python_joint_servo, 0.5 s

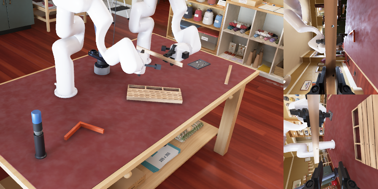R joints 10 7 -8 124 60 93 -47, 413 -103 242, -40 85 -35, 15 -32 -94, 34. L joints 13 11 -4 132 97 86 127, 476 23 258, -1 -100 0, 0 0 -100, 20. Camera 1329 -1255 915, -53 68 -51, 76 65 8
right.servo_j([0.173, 0.130, -0.142, 2.170, 1.040, 1.626, -0.821])
right.gripper.move(0.034)
left.servo_j([0.222, 0.196, -0.067, 2.298, 1.698, 1.493, 2.210])
left.gripper.move(0.020)

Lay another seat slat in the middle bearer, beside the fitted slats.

right.servo_j([0.123, 0.075, -0.168, 2.378, 1.360, 1.609, -0.897])
left.servo_j([0.222, 0.196, -0.067, 2.300, 1.702, 1.490, 2.209])
left.gripper.move(0.015)
